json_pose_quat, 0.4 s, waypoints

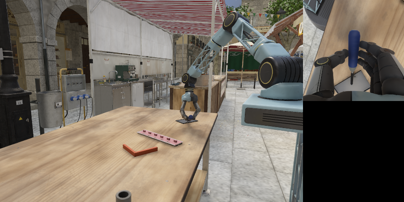R 567 -306 835, -18 35 -92, 89 45 0, 25, tips 0 -26 175, 30 23 178, 0 23 177, -30 23 177. Base. Camera 82 1012 1177, 51 -84 -16, -86 -52 0
{"arm": {"position": [0.567, -0.306, 0.835], "rotation": [0.171, -0.513, -0.835, -0.102], "gripper": 0.025, "thumb": [0.000, -0.026, 0.175], "index": [0.030, 0.023, 0.178], "middle": [0.000, 0.023, 0.177], "ring": [-0.030, 0.023, 0.177]}, "base": [0.000, 0.000, 0.000]}

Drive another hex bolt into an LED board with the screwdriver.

{"arm": {"position": [0.574, -0.320, 0.835], "gripper": 0.010, "thumb": [0.000, -0.002, 0.166], "index": [0.030, 0.009, 0.173], "middle": [0.000, 0.010, 0.173], "ring": [-0.030, 0.009, 0.172]}}
